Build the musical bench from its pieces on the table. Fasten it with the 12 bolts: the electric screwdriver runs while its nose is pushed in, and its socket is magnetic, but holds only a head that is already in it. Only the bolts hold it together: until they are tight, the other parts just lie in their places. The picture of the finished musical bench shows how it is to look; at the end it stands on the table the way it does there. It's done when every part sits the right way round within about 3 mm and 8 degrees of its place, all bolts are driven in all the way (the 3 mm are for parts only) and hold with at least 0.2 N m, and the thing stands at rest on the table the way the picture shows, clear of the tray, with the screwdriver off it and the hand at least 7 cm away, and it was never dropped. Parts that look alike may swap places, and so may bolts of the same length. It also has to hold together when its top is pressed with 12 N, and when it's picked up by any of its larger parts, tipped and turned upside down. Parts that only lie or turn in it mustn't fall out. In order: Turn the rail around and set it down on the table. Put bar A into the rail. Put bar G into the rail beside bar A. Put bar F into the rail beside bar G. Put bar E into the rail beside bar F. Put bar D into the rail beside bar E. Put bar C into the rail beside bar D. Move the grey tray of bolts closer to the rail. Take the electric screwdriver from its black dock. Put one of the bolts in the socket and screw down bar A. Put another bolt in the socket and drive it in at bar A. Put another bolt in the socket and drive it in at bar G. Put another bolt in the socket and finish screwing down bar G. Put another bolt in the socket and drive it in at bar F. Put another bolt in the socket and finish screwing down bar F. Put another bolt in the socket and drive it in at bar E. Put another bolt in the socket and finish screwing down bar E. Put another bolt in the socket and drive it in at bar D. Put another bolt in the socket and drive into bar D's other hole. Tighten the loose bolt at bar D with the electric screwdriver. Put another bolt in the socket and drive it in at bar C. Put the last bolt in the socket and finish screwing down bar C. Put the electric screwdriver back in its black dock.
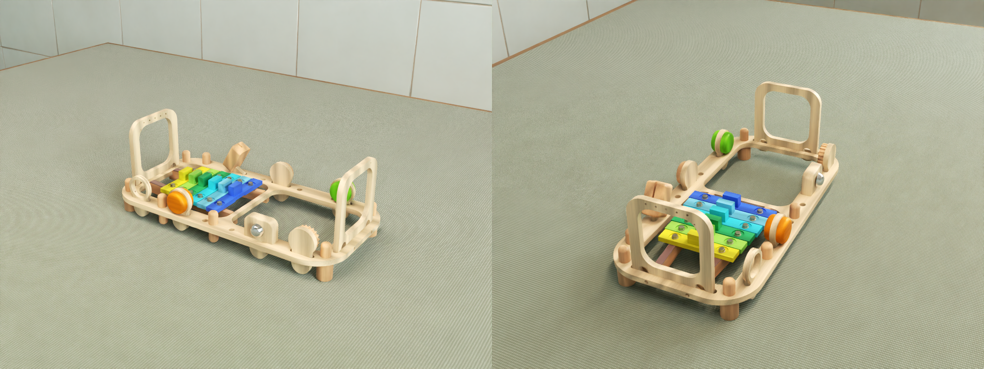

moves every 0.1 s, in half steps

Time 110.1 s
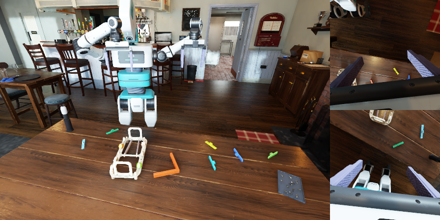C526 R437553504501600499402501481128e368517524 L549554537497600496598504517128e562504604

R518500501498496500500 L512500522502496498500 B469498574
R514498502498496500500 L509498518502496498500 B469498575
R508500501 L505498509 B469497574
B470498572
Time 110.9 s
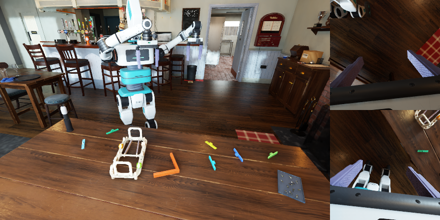C526 R474553539501600499418500443128e405517530 L563553614499600496583503556128e548505684

R476500488500506498500 L494500464500508500500 B486500535
R472500485500508500500 L493500458500508500500 B490499524
R467500482502510500500 L492500454500508500500 B495500513
R467500482502510500500 L492500454500510500500 B501500504
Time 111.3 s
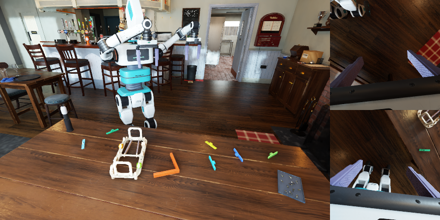C526 R472552542502600499417501444128e405518530 L561553617499600496583503556128e541500690

R474502485500508500500 L495502461500508500500 B509500503
R485502491 L498502477500504500500 B519500507
R500500498 L503500496500500500500 B529500512
R512500502502498502500 L505502507500498500500 B537501516
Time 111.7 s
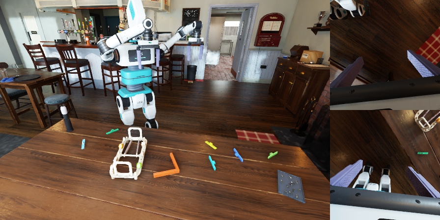C526 R477552533502600499418501443128e408519521 L566553609499600496583503556128e544497682

R514502502 L504502513 B545501519
R510502504500496500500 L504500515500496500500 B552501521
R508502501 L502502511 B557501523
R508502501500498500500 L501502508 B561501525
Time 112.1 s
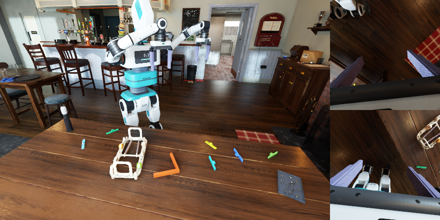C526 R500553518502600499423501436128e430518502 L581553601500600496578503563128e554499673

R508500503 L501500508500498500500 B565502527
R506500503500498500500 L501500506 B566502528
R504500501 L501502504 B566502527
L500500502 B564501526
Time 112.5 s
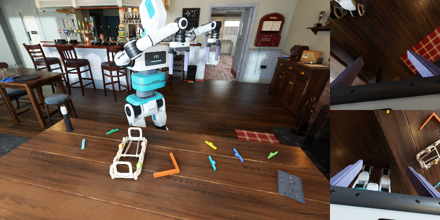C526 R527553500502600499430501429128e460518479 L601553591500600495571503570128e567500661

B561501525
R498500500 L500500498 B556501523
R496500499500502500500 L501500496 B551502521
R494498499 L501498494500502500500 B544501519
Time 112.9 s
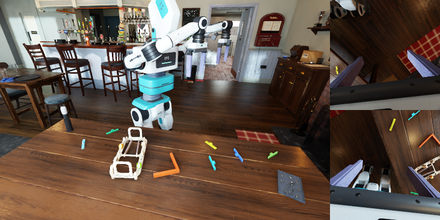C526 R548553488502600500434501425128e485518461 L616554583500600496567503574128e579499649

R492498497500502500500 L501498492 B536500515
R491498494 L498500487500502500500 B528500511
R489498494500504500500 L498498486500504500500 B518500507
R489500494 L500498488500504500500 B508500504
